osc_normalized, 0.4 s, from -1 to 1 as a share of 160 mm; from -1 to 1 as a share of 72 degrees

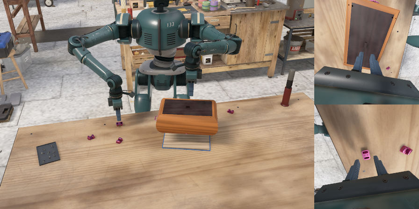R 441 -210 62, 0 0 -100, 96 29 0, 41. L 540 170 273, 0 0 -100, -100 6 0, 20. Base. Camera 1817 116 994, -85 -7 -53, -7 100 -3

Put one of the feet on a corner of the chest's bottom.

[-0.005, 0.000, -0.087, 0.000, 0.000, 0.000, 0.25, 0.000, 0.000, 0.000, 0.000, 0.000, 0.000, 0.63, 0.000, 0.000, 0.000]
